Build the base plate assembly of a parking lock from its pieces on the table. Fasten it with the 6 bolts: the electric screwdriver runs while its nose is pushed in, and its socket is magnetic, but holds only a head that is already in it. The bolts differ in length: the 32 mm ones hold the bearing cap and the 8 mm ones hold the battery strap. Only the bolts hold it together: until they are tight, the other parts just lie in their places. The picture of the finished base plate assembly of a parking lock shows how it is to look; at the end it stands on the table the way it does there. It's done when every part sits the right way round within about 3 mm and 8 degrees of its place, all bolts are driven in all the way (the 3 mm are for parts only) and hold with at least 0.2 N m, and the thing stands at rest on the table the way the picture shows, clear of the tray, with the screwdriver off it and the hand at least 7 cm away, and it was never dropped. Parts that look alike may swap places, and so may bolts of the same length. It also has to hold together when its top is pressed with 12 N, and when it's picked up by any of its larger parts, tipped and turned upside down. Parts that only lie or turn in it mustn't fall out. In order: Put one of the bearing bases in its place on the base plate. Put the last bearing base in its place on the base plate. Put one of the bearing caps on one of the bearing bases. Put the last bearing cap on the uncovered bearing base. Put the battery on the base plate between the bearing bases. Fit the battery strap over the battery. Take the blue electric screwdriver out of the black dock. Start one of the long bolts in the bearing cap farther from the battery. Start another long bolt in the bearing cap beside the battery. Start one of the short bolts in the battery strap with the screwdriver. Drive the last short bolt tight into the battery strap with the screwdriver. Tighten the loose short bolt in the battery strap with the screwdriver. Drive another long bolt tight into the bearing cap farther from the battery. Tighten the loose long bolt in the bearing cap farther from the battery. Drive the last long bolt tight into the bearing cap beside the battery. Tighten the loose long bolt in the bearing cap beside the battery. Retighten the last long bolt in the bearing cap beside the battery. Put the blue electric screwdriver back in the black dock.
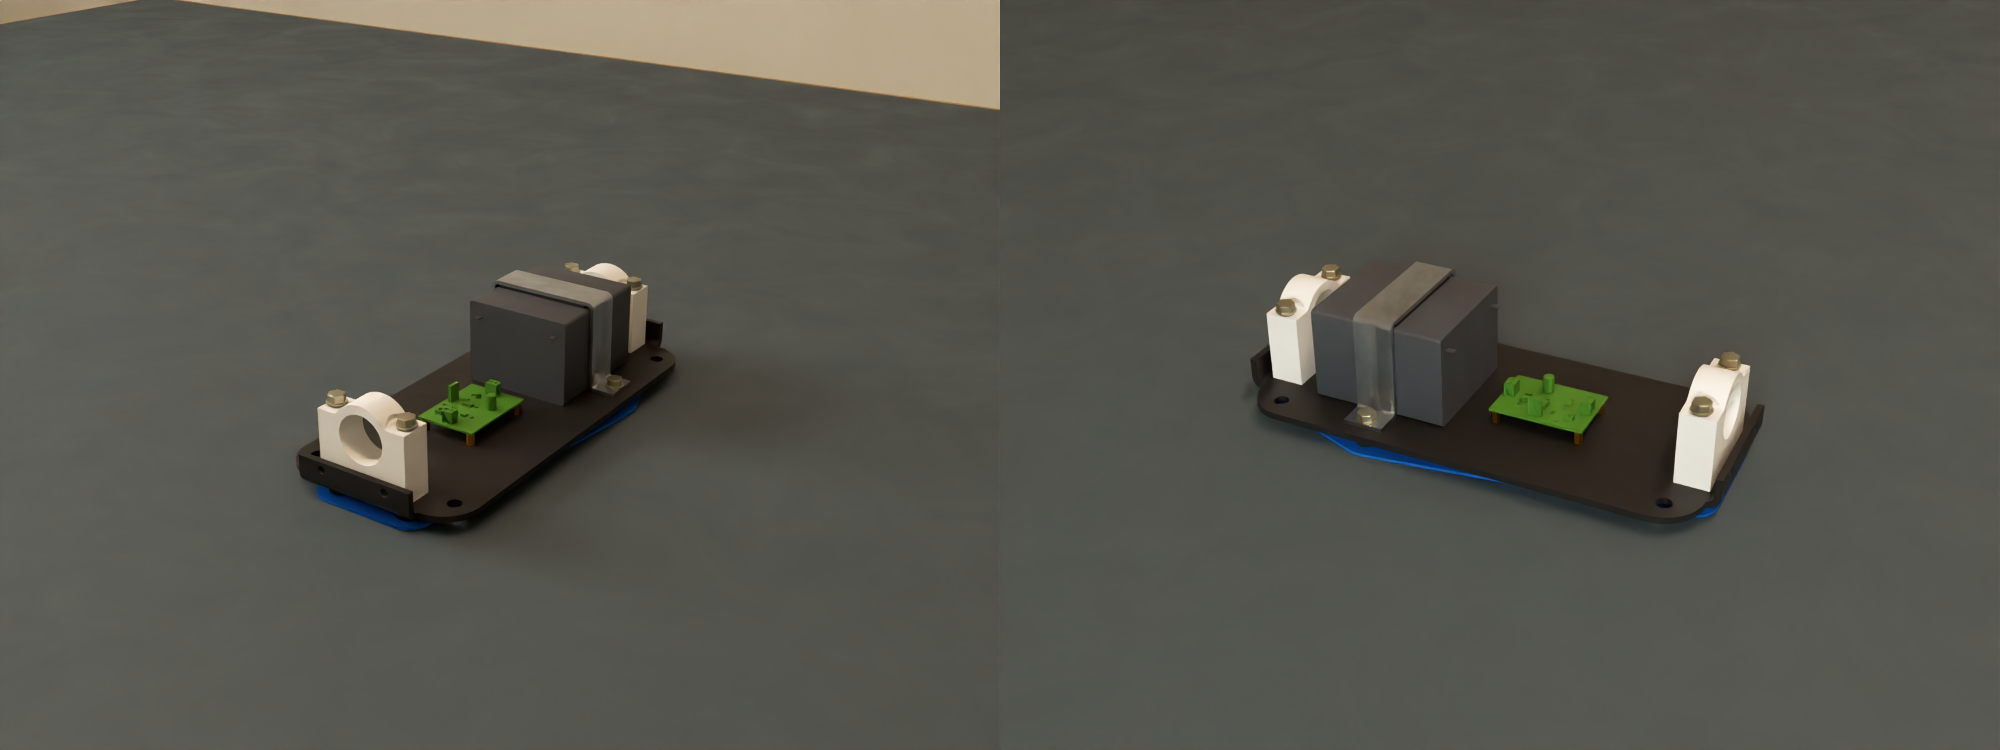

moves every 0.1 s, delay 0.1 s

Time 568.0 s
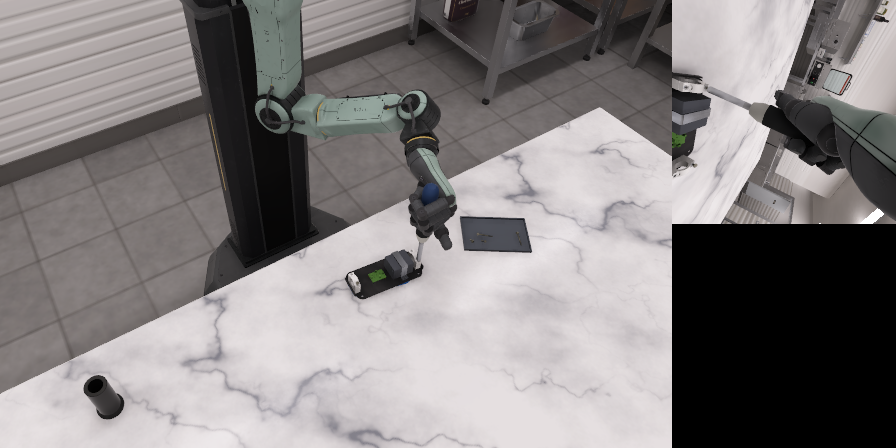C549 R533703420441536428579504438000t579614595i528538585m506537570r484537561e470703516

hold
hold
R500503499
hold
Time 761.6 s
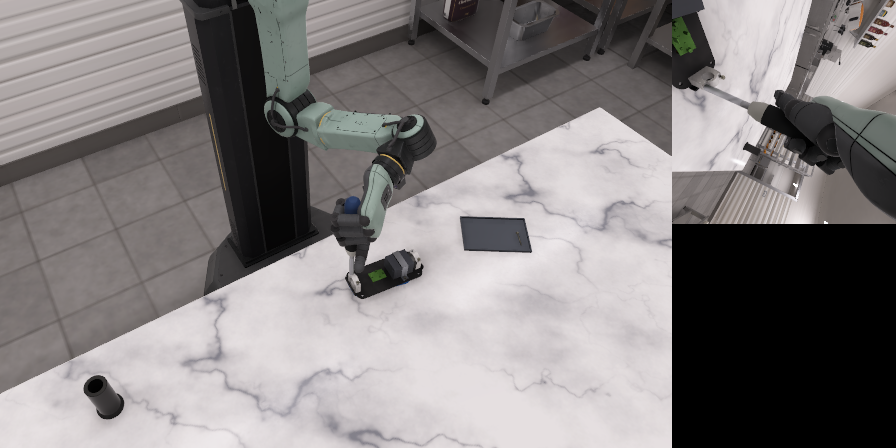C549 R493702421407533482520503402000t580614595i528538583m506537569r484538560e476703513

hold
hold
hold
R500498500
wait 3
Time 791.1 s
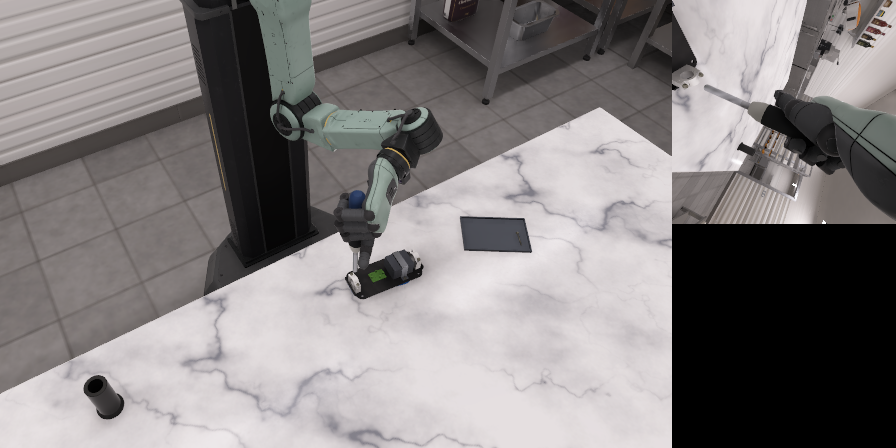C549 R494696420407533482521503402000t580614595i528538583m506537569r484538560e478703511

hold
hold
hold
hold
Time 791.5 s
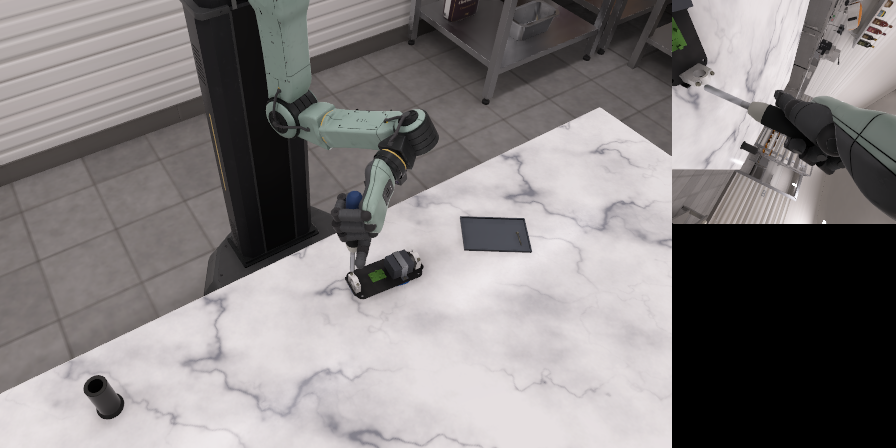C549 R493699421407533482520503402000t580614595i528538583m506537569r484538560e477703512

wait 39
R500501500
R500505500
R499506501
R500503501
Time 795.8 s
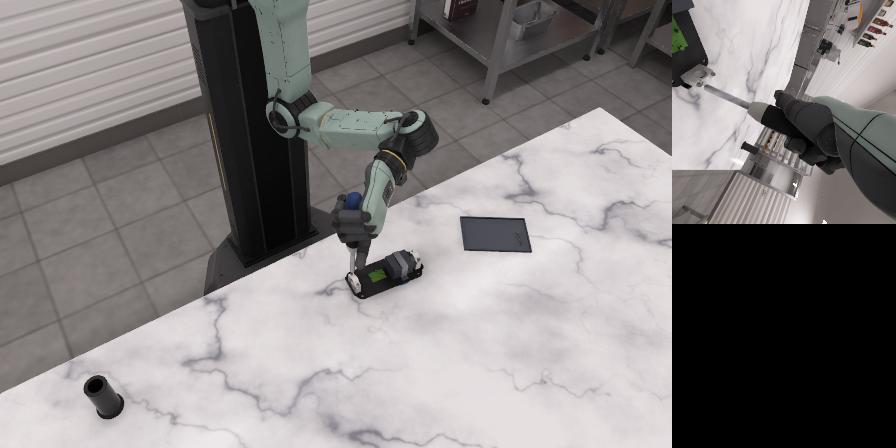C549 R493700421407533482520503402000t580614595i528538583m506537569r484538560e476703513

R500501500
R500502500
hold
R500501500
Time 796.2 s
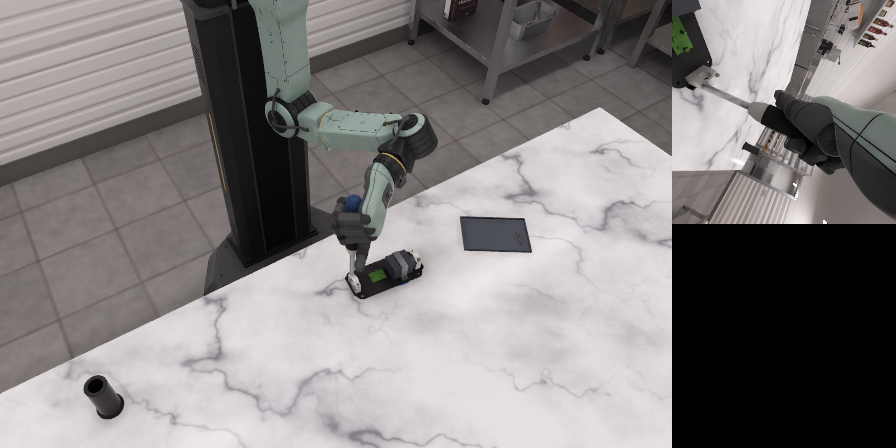C549 R493701421407533482520503402000t580614595i528538583m506537569r484538560e476703513

hold
hold
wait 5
R499500500
R499502500
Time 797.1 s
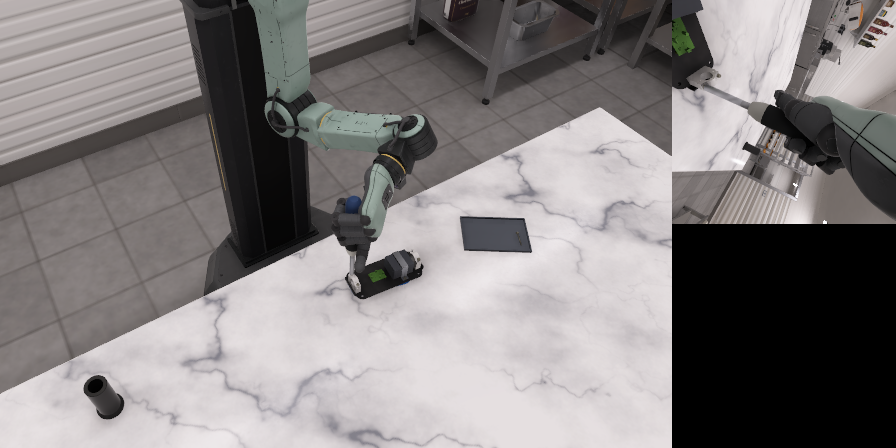C549 R493702421407533482520503402000t580614595i528538583m506537569r484538560e476703513

R499503500
R499504500
R499503500
hold
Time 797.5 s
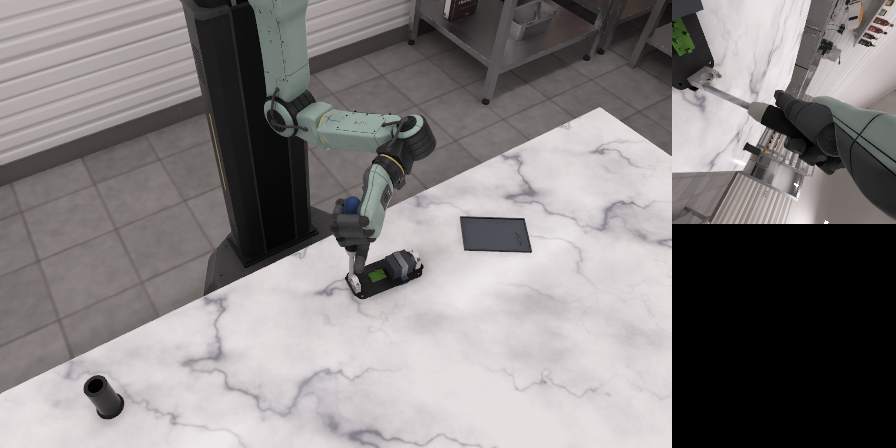C549 R492702421408534482520503402000t580614595i528538583m506537569r484538560e476703513

R499503500
hold
hold
R499502500
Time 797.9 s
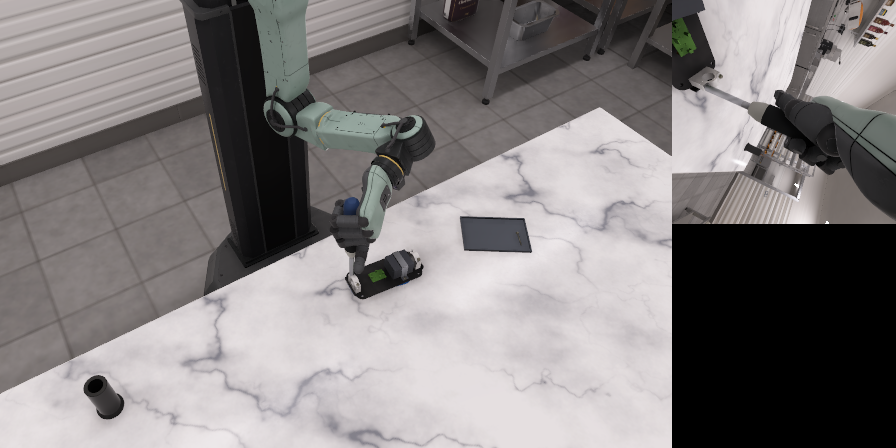C549 R492703421408534482520503402000t580614595i528538583m506537569r484538560e475703514

R499503500
hold
hold
R499503500
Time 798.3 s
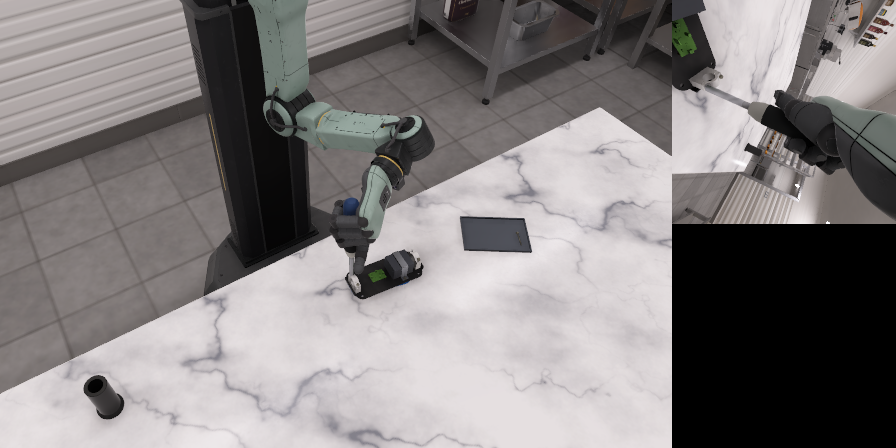C549 R492703421408534482521503402000t580614595i528538583m506537570r484538561e475703514

hold
hold
hold
R500503500
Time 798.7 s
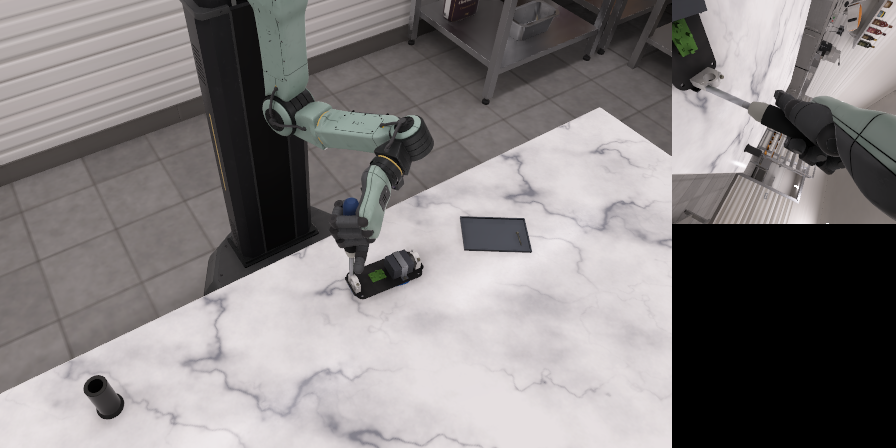C549 R492703421408535481521503402000t580614595i528538583m506537570r484538561e475703514

hold
hold
hold
R500503500
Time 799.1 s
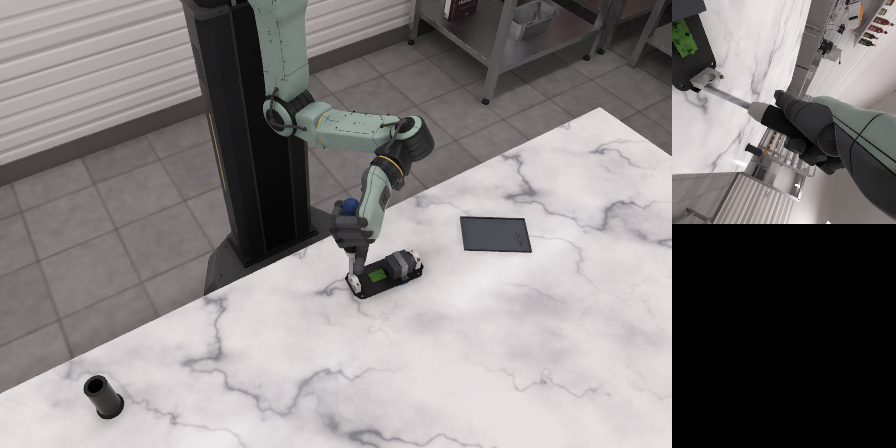C549 R492704421408535482520503402000t580614595i528538583m506537570r484538560e475703514

hold
hold
hold
hold
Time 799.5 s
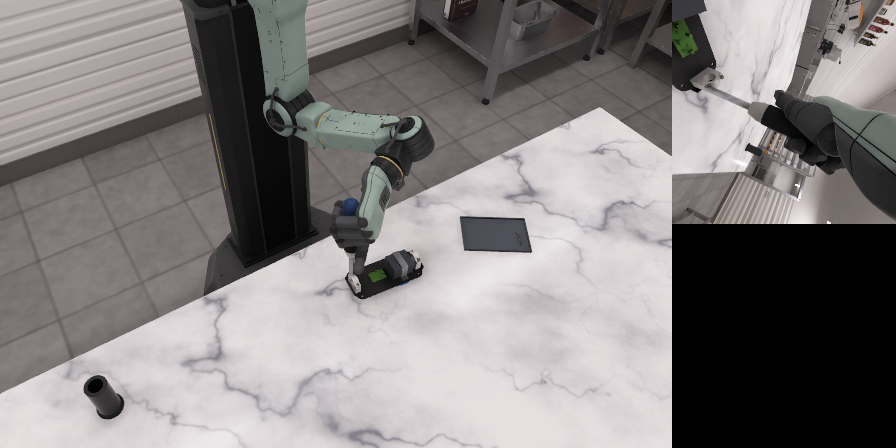C549 R492704421408535482520503402000t580614595i528538583m506537570r484538560e475703514

hold
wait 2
R500502500
R501500500
R502498500
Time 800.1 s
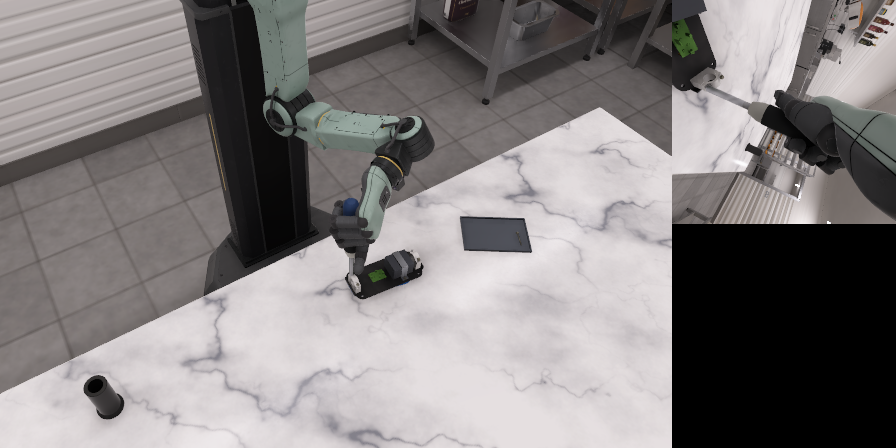C549 R492704421408535482520503402000t580614595i528538583m506537570r484538560e475703514

R502498500
R502498500
hold
R501498500
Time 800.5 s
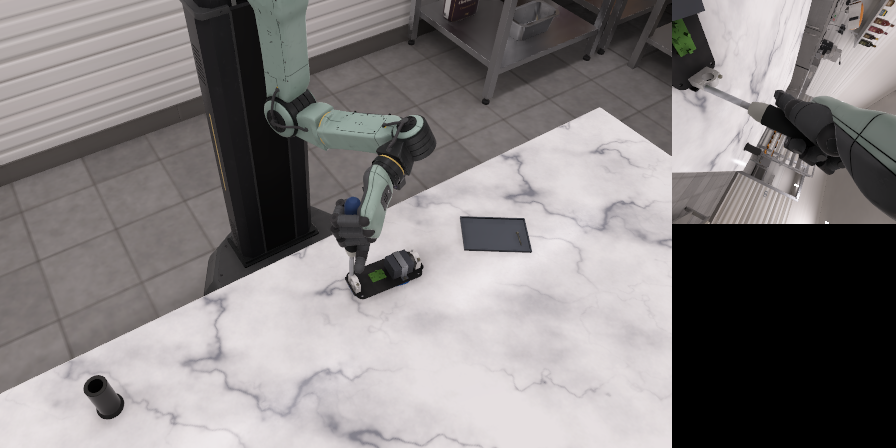C549 R493703421408533482520503402000t580614595i528538583m506537570r484538560e476703513

R500498501
hold
R500498500
hold
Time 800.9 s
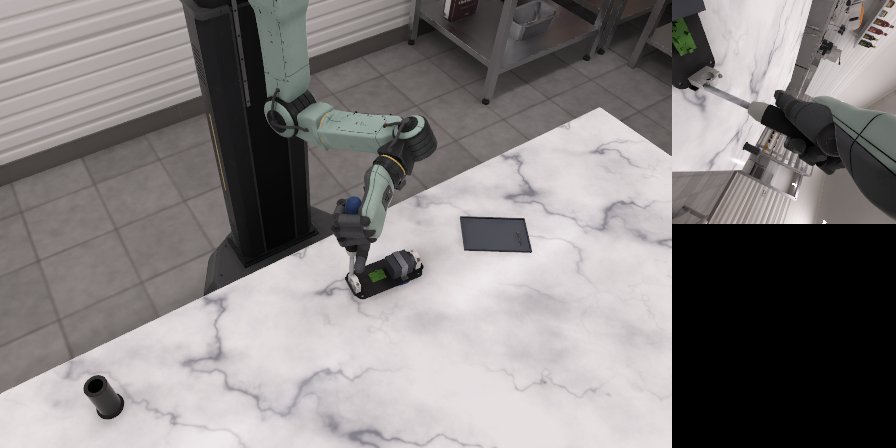C549 R493702421407532482520503402000t580614595i528538583m506537570r484538560e476703513

hold
hold
R500499500
hold
hold
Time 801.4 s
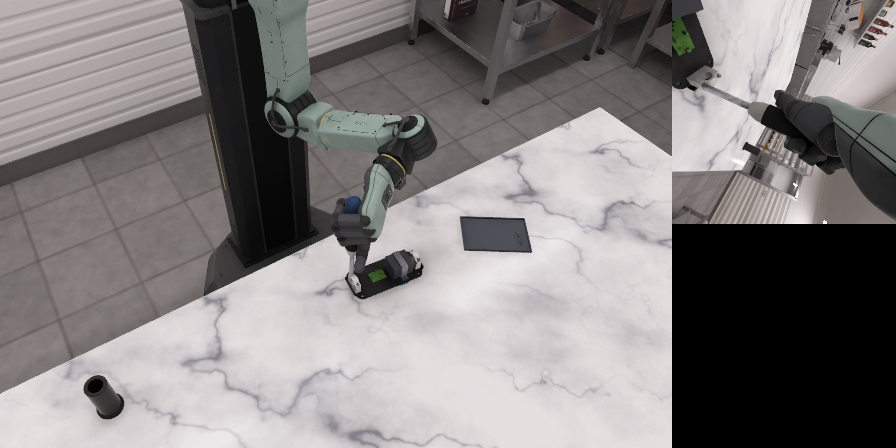C549 R493702421407533482520503402000t580614595i528538583m506537570r484538560e476703513

hold
R500499500
hold
hold
R500499501
R500498501
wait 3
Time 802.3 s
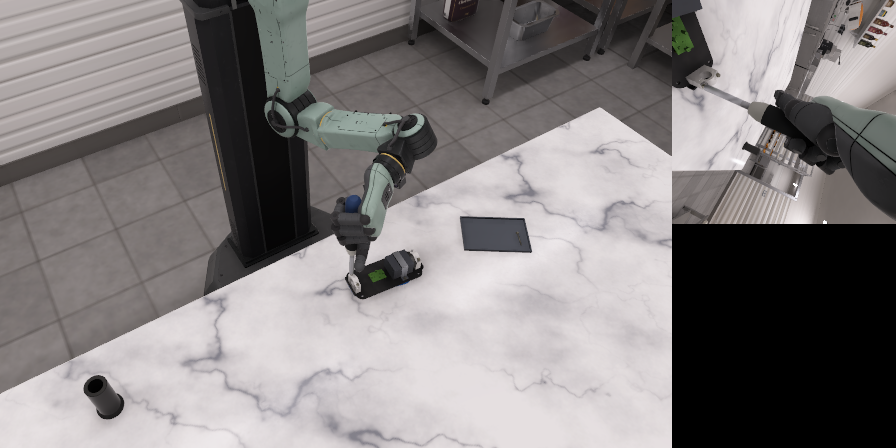C549 R493701421407533482520503402000t580614595i528538583m506537570r484538560e476703513

hold
hold
hold
hold
R500499500
hold
hold
R500499500
hold
R500498500
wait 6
R500498501
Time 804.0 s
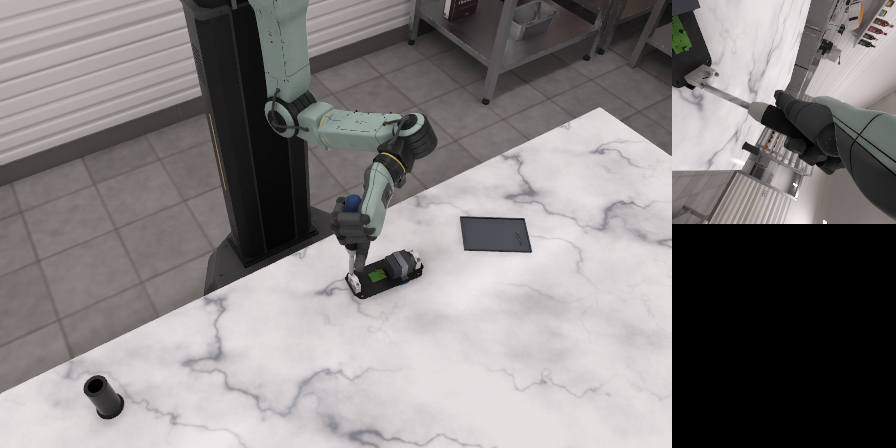C549 R493701421407533482520503402000t580614595i528538583m506537570r484538560e476703513

R500497501
R500496500
R500495500
R501495500
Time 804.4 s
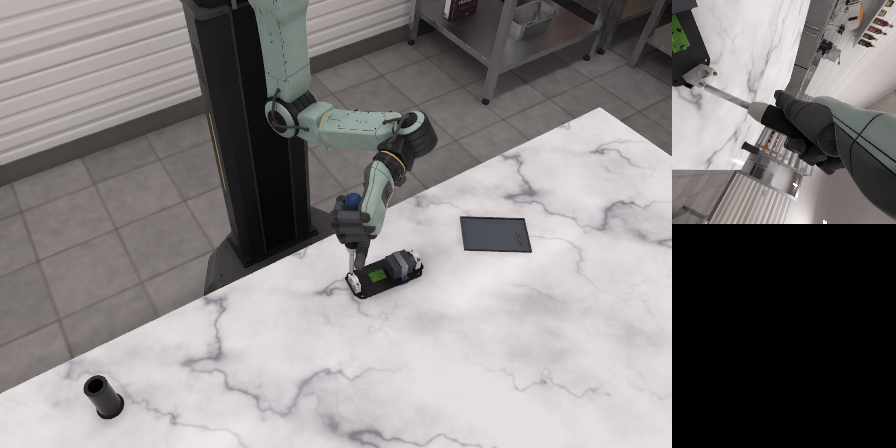C549 R493700421407533482520503402000t580614595i528538583m506537570r484538560e476703513

R501495500
hold
hold
hold
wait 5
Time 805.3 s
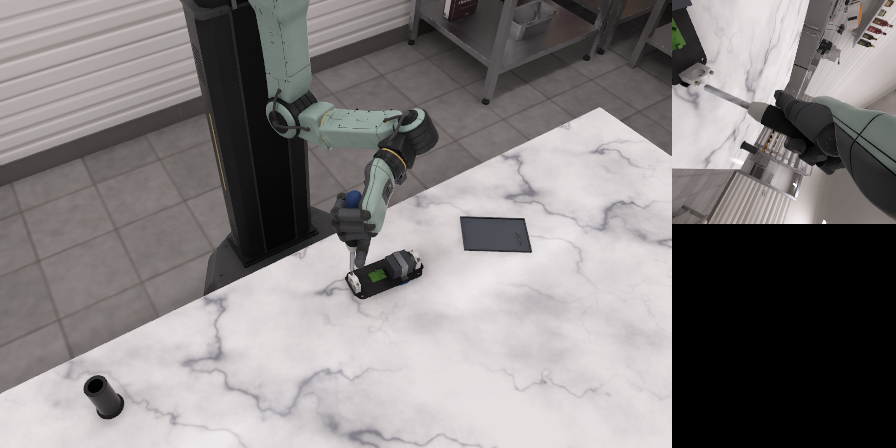C549 R493698421407533482520503402000t580614595i528538583m506537570r484538560e477703512

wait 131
R503498502
R511494504
R521491507500499499500
R534493511500498499500
R543495513500497500500
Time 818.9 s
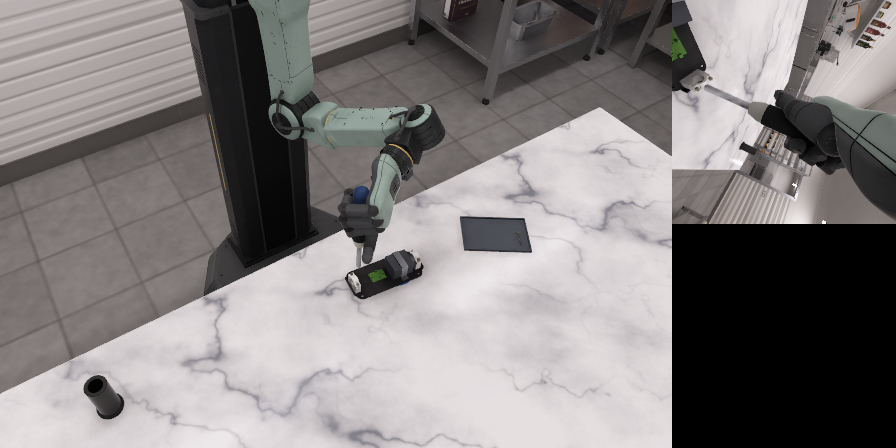C549 R498696423408533481521503402000t580614595i528538583m506537570r484538560e479703511

R547497514500496500500
R548498514501495499500
R549499515501495499500
R549499515500495499500
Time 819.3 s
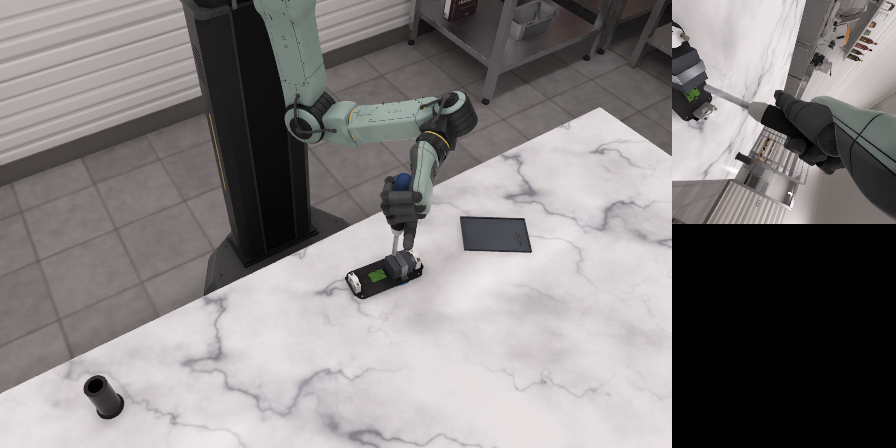C549 R518695428409532475528503404000t580614595i528538583m506537570r484538560e489702507

R550500514500494499500
R550500514501494499500
R549500514501494498500
R548499514501494498500
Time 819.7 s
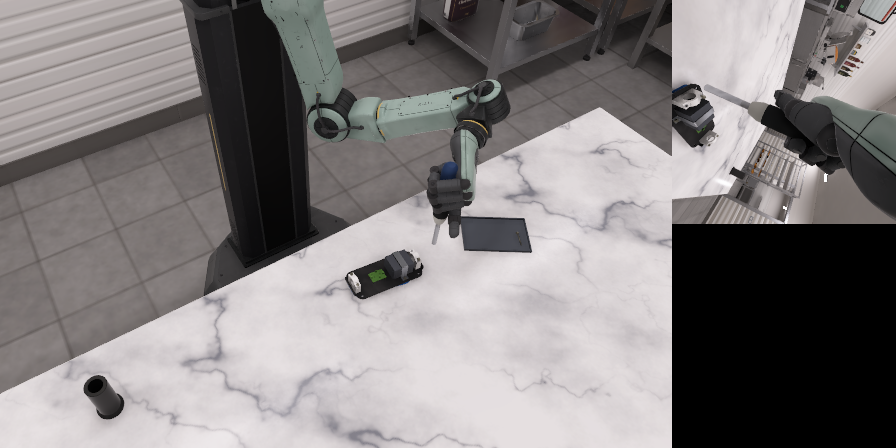C549 R540695434411532467536503407000t580614595i528538583m506537570r484538560e501700505

R547500515501494499500
R546501515501494499500
R546502515500494499500
R546502515500494499500
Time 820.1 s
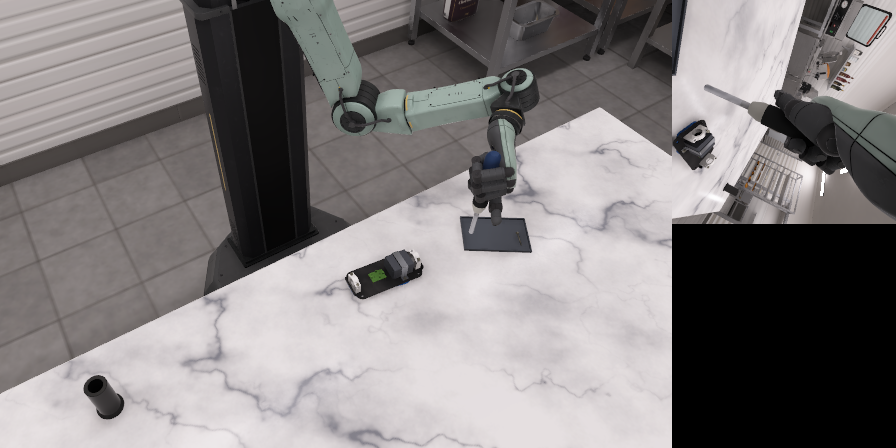C549 R561696440415532459544503410000t580614595i528538583m506537570r484538560e514695506

R547503515501495498500
R545507514501496498500
R539513513501497499500
R529518510501498499500
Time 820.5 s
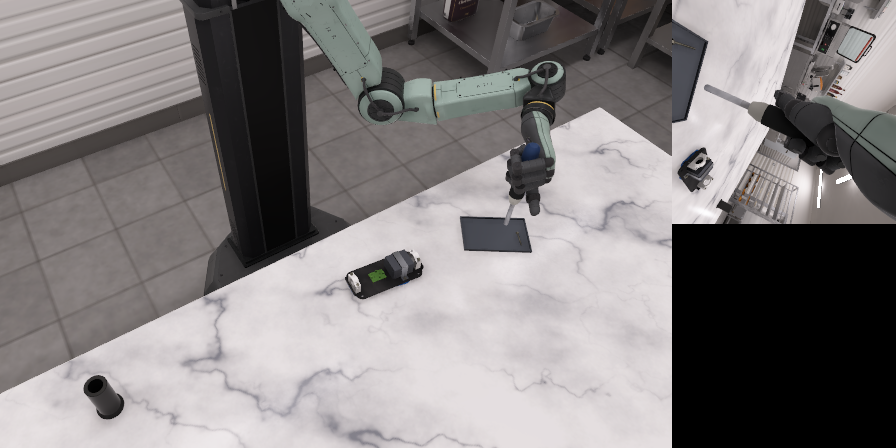C549 R581698446418532453550503414000t580614595i528538583m506537570r484538560e528688508

R515519504
R505517501501499498500
hold
R500502500
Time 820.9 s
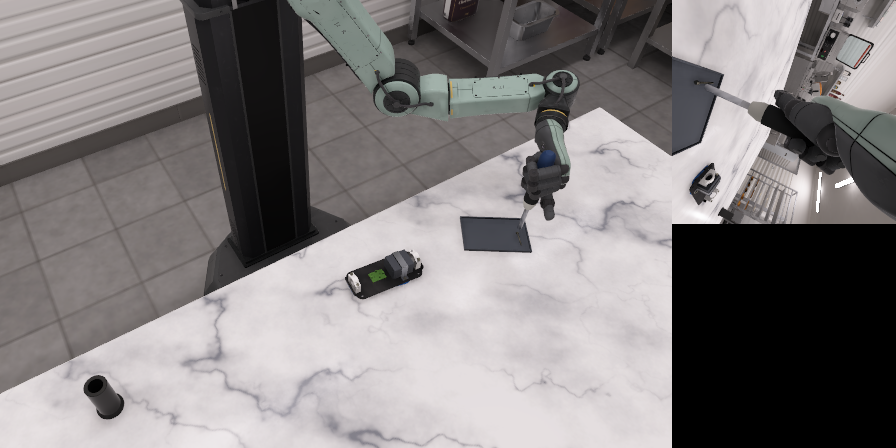C549 R589706448418532452552503414000t580614595i528538583m506537570r484538560e534685509

hold
hold
hold
hold
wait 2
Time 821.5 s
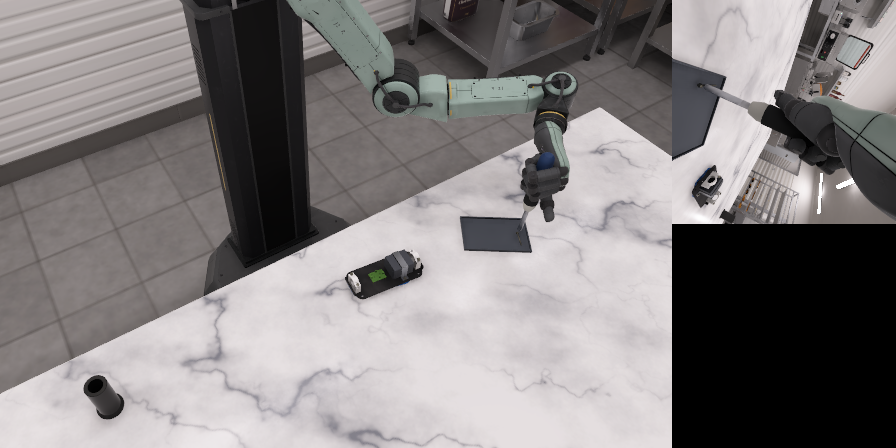C549 R589706448419533452552503415000t580614595i528538583m506537570r484538560e533685509

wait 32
R499501500
R498503500
R499503500
R500502500
R500502500
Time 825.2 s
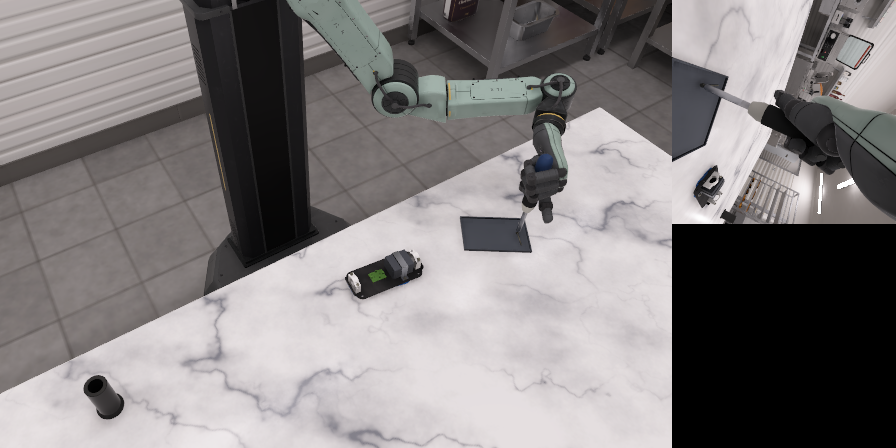C549 R589707448419533452552503415000t580614595i528538583m506537570r484538560e533685509

R499502499
R499502499
R500502499500499499500
R500501499500495499500
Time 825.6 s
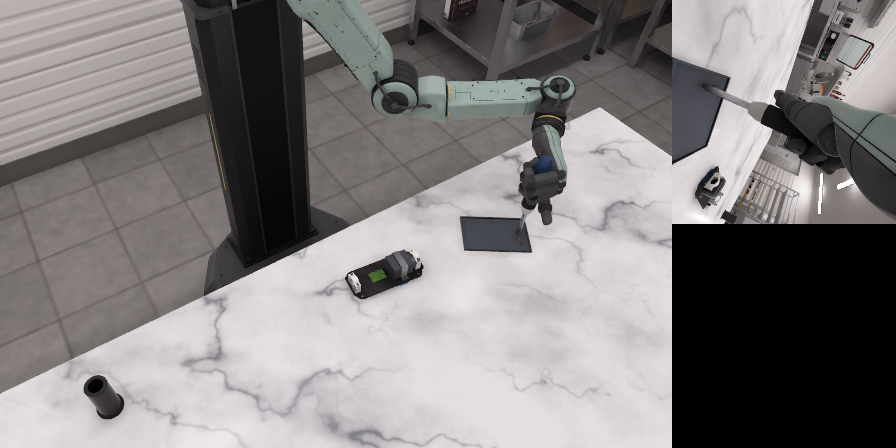C549 R589709448419533452552503415000t580614595i528538583m506537570r484538560e533685508

R499500497500490500500
R498501495500486500500
R499501494500483500500
R500501494500482500500
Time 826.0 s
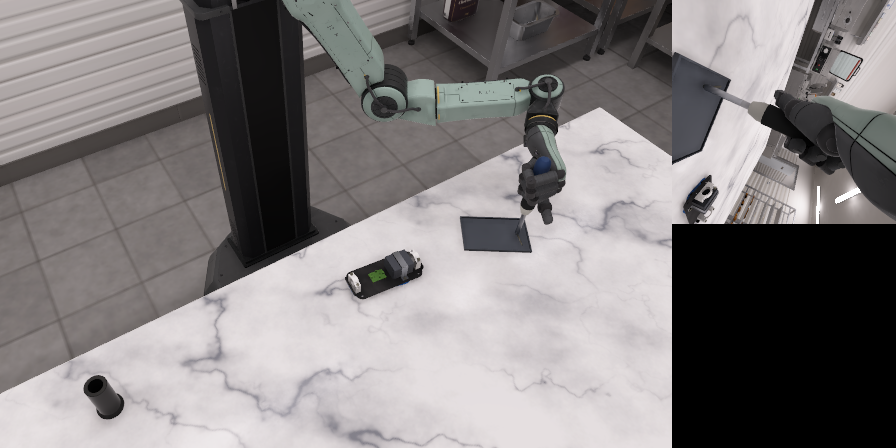C549 R589709446426533441563503422000t580614595i528538583m506537569r484538560e526690509

R501500493500482500500
R501501493499482500500
R502501493499482500500
R502501494500482501500
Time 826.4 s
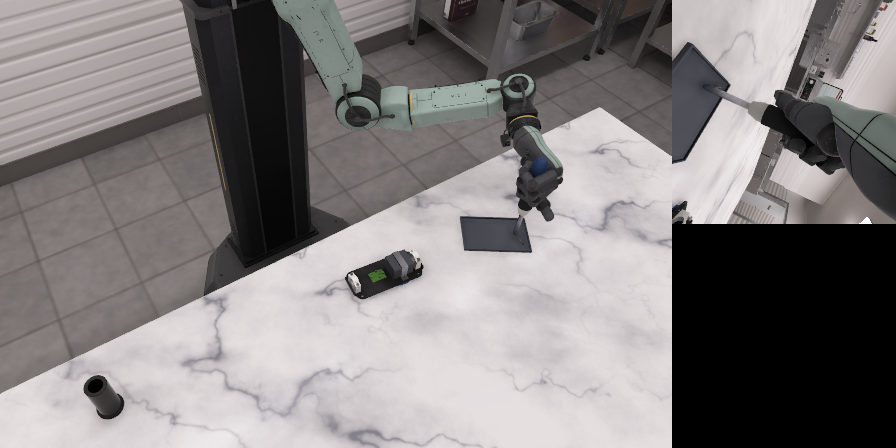C549 R590709443445534424581502442000t580614595i528538583m506537569r484538560e512696510

R503501494499481501500
R504501493499481500500
R505501493500482500500
R505501494499482500500
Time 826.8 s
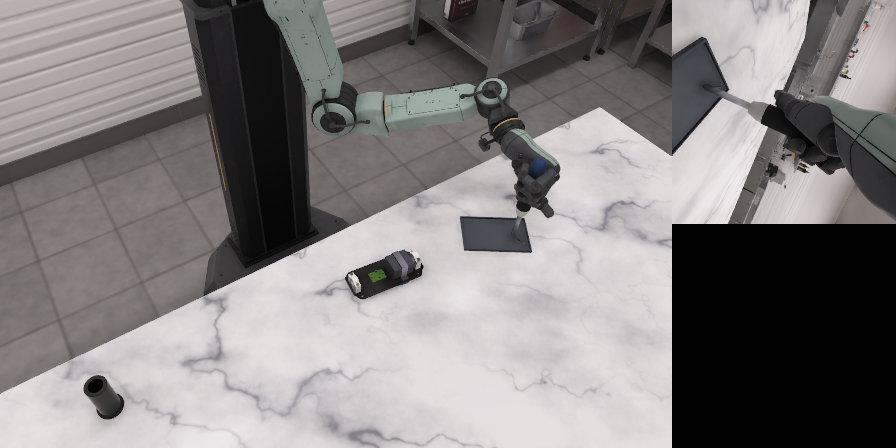C549 R593709440468533412594502466000t580614595i528538583m506537570r484538560e499700510

R506501494499481500500
R506501494500481500500
R505501494500482500500
R505501494499482500500
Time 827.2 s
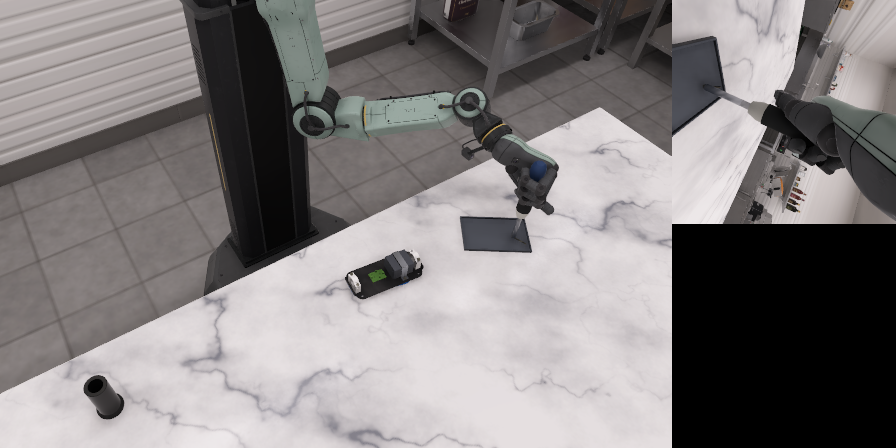C549 R597709437493533406600502493000t580614595i528538583m506537570r484538560e489702510

R506501495499482500500
R506501495500483500500
R506501495500484500500
R506501495499486500500
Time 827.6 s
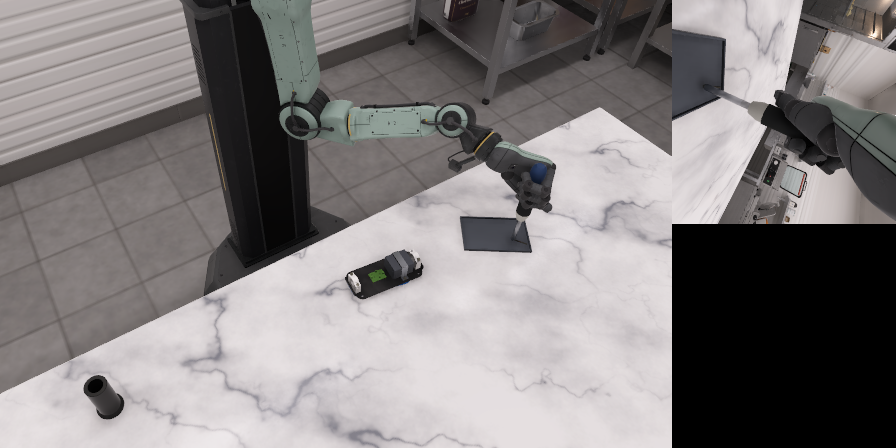C549 R601709435517533407598502519000t580614595i528538583m506537570r484538560e483703511

R505501496499487500500
R505501496500487500500
R505501496500488500500
R504500497500492500500
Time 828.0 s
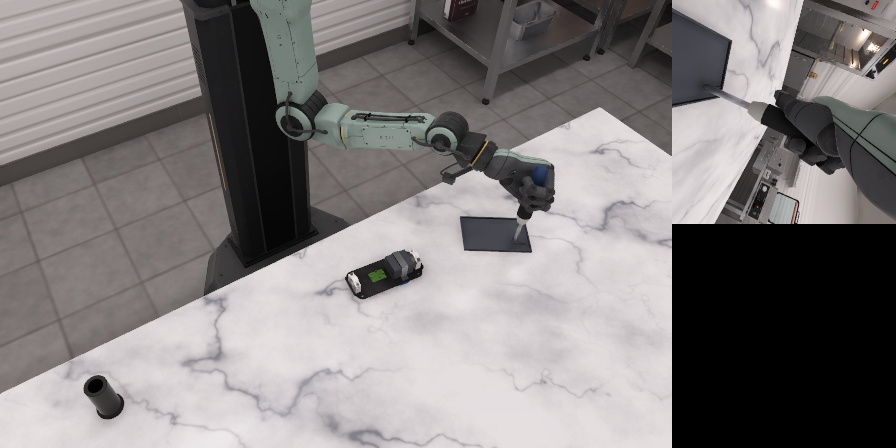C549 R604709434536533412592502538000t580614595i528538583m506537570r484538560e482703510

R503500498500495500500
hold
hold
R499499500
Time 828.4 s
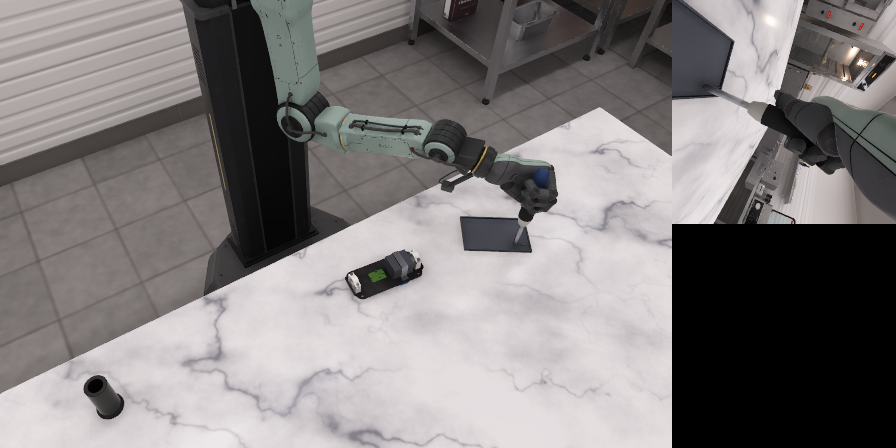C549 R605709433543533416589502546000t580614595i528538583m506537570r484538560e483703509

R499497500
R500493500
R500491500
hold
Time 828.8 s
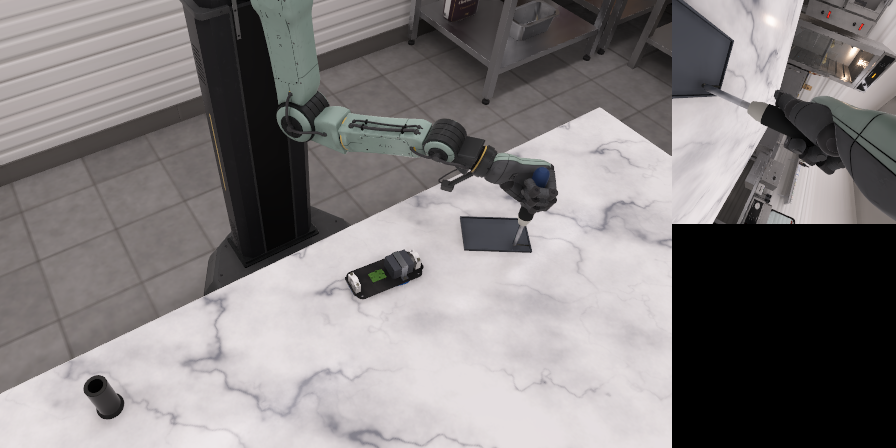C549 R605708433543532416589502546000t580614595i528538583m506537570r484538560e483703509

R500498500500500501500
R500499500
hold
hold
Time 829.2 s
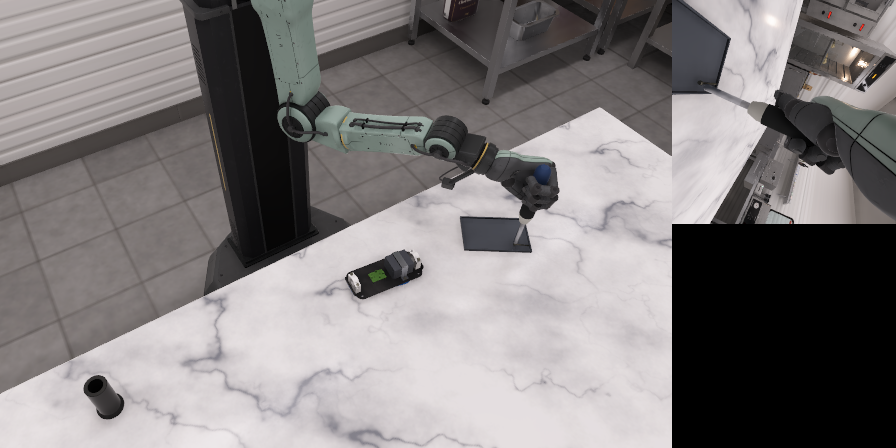C549 R605706433543532415589503546000t580614595i528538583m506537570r484538560e483703509

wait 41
R498498499502501500500
R495494496504504499500
R492493492506508497500
R489498489508511496500
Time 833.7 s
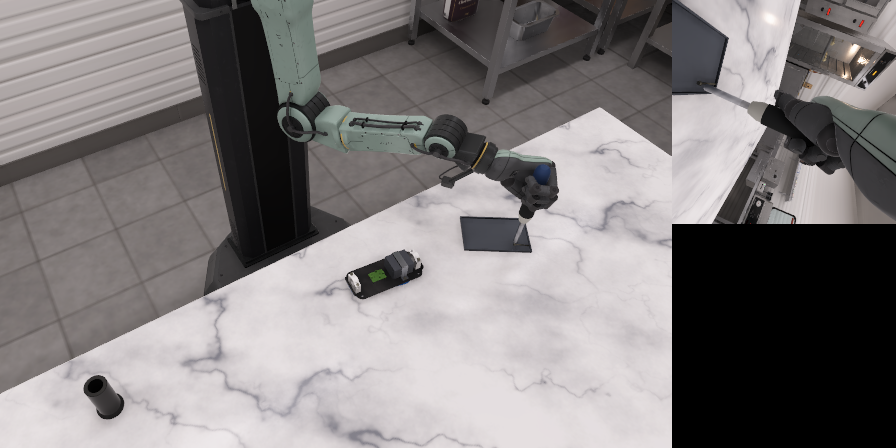C549 R604705432541533415590501544000t580614595i528538583m506537570r484538560e483703509

R486502488510513495500
R484504488511514494500
R484504489511514494500
R484505490510514494500
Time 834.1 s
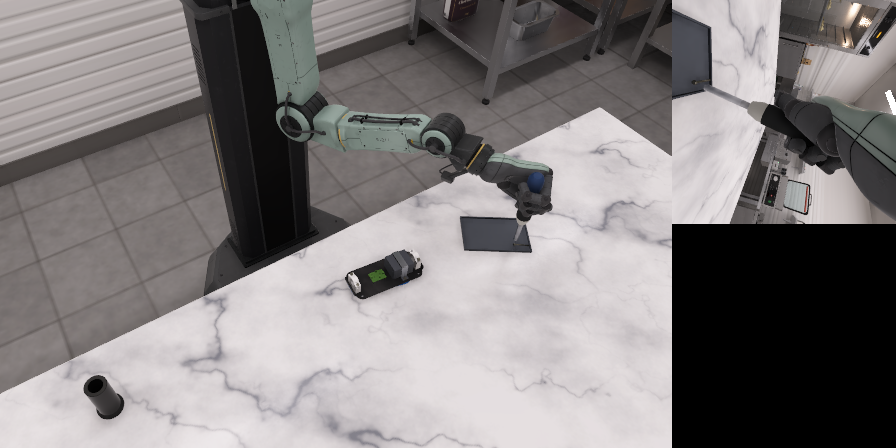C549 R598707427528543414596488526000t580614595i528538583m506537570r484538560e482703510

R484506491510514495500
R484507493510514495500
R484507494510514494500
R483508496511514494500
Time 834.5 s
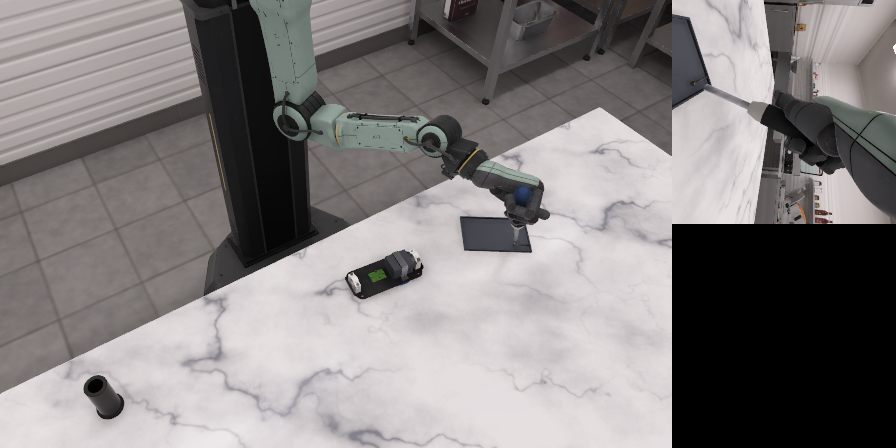C549 R590710423515554417597477503000t580614595i528538583m506537570r484538560e481703510

R483508497511514495500
R483509498510514495500
R483510499510514495500
R483511500511514495500
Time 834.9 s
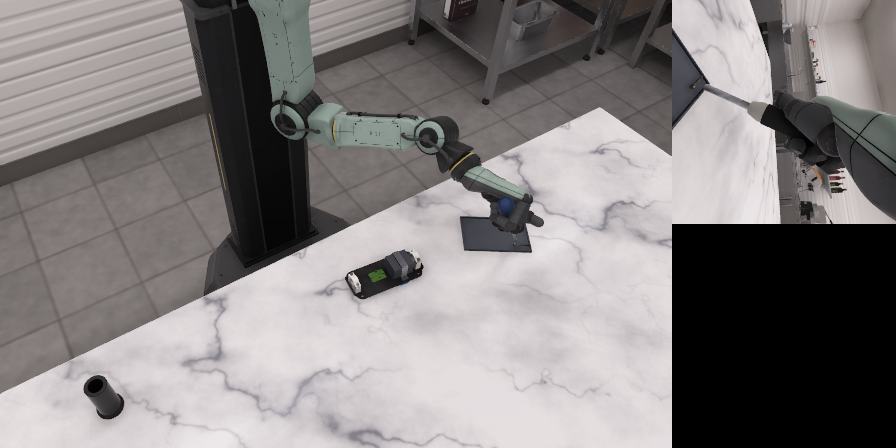C549 R582715422504565424593470479000t580614595i528538583m506537570r484538560e479703511

R484511501511514494500
R484511503510514494500
R484512504510514495500
R484512505511514495500
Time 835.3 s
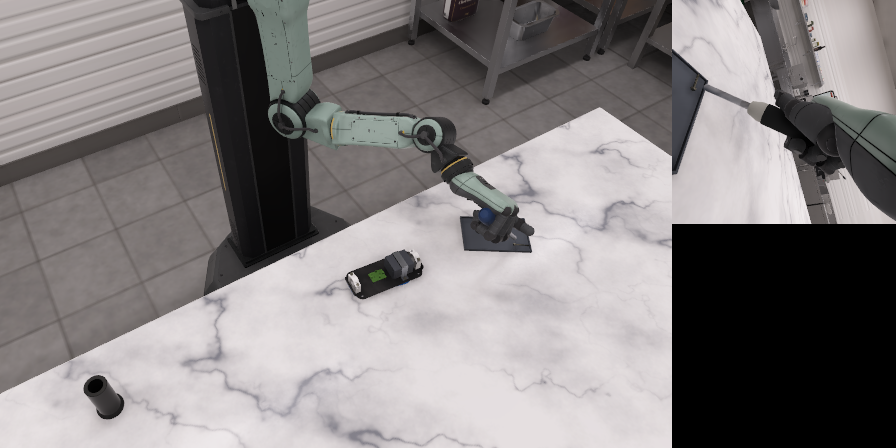C549 R575720422496576435583467455000t580614595i528538583m506537570r484538560e477703512

R485513506511514495500
R486512507510514494500
R487512509510514494500
R488512510511514495500
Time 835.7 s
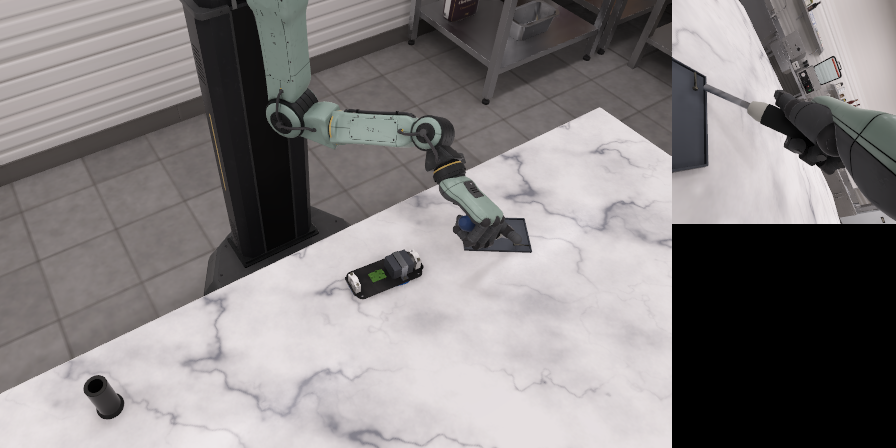C549 R568727426491586449568468434000t580614595i528538583m506537570r484538560e476703513

R489512510511514495500
R490512511511514494500
R491512513511514494500
R492512514510513495500
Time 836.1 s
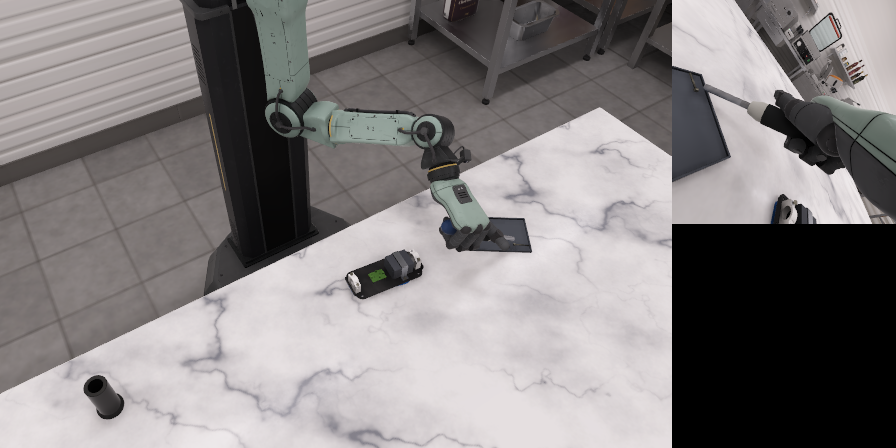C549 R563733431490593466550475417000t580614595i528538583m506537570r484538560e476703513

R493511515510513495500
R494511515511514494500
R495510516511514494500
R496510516511513495500
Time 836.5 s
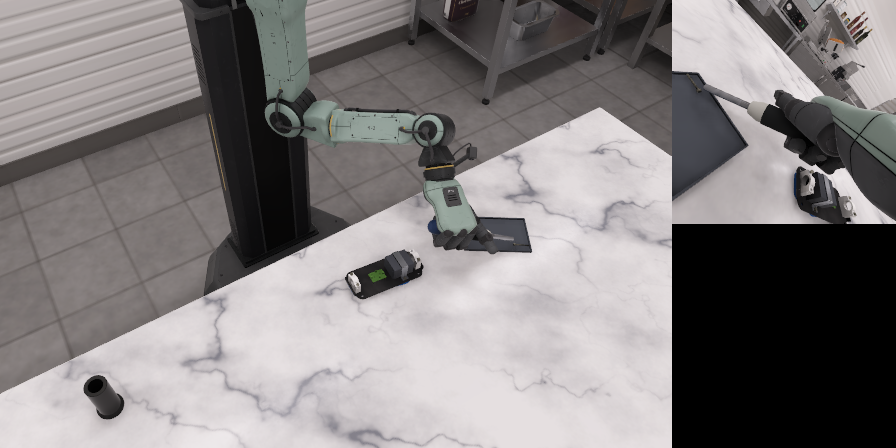C549 R560739438493598482529485406000t580614595i528538583m506537570r484538560e476703513

R497509517511513495500
R499509517510514494500
R500509516509513494500
R500510513508509496500
